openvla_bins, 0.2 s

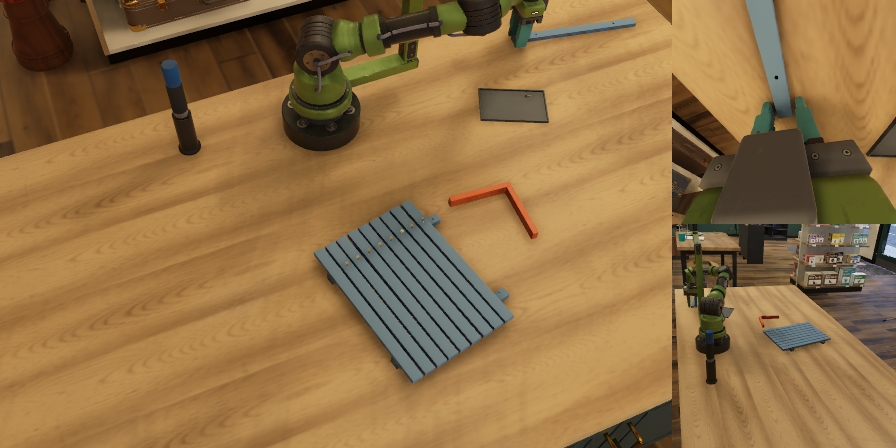R 434 -448 1725, 0 57 82, 20 81 -56, 32. Camera 1171, -1 -57 -82

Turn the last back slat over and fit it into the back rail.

128 128 128 128 128 128 79
